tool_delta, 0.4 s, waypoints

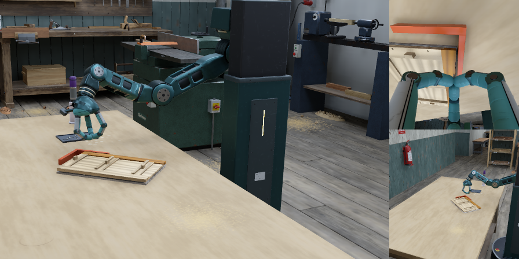R -349 527 1800, 23 96 -17, 70 -4 71, 2, tips 0 -10 136, 7 4 135, -8 5 135. Base. Camera 593, 1 26 97, 100 -3 0

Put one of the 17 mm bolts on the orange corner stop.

R515495511500500500498t500502498i495498495m503501499 B500500500
